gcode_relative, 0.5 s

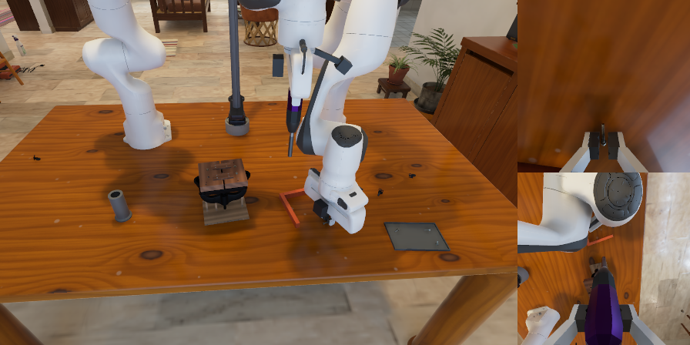R 502 130 385, 1 0 -100, 99 -10 1, 32. L 536 253 19, 0 1 -100, 88 47 0, 9. Camera 1118 3 669, -78 6 -63, 7 100 1

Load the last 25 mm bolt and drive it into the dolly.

T1 G91 G1 X0.0 Y0.0 Z0.0 A0.0 B0.0 C0.0 S23.4
T2 G91 G1 X-0.7 Y0.3 Z-5.6 A0.0 B0.0 C0.0 S9.6
